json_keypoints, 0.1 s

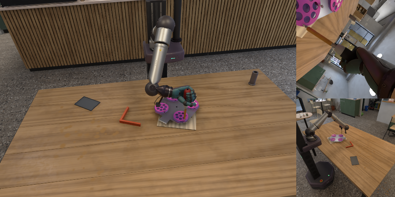R 682 105 195, 76 63 -16, -65 76 -9, 0, tips 35 60 105, 19 34 72, 5 33 71, -9 30 66, -22 30 63. Base. Camera 1455 -187 877, -78 5 -62, 10 99 -4
{"arm": {"points": [590.8, 29.0, 214.0, 688.6, 97.0, 196.1, 675.7, 112.1, 194.3], "thumb": [35.4, 59.9, 104.8], "index": [19.5, 34.5, 72.4], "middle": [5.1, 33.1, 71.2], "ring": [-8.8, 30.0, 66.3], "little": [-21.6, 29.8, 62.8]}, "base": [0.0, 0.0, 0.000]}

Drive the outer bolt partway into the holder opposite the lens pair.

{"arm": {"points": [590.7, 29.1, 215.0, 688.4, 97.1, 196.4, 675.5, 112.2, 194.6], "thumb": [34.2, 63.3, 102.9], "index": [19.5, 45.5, 55.4], "middle": [5.9, 44.1, 59.3], "ring": [-9.3, 41.0, 53.2], "little": [-21.0, 39.8, 48.4]}}
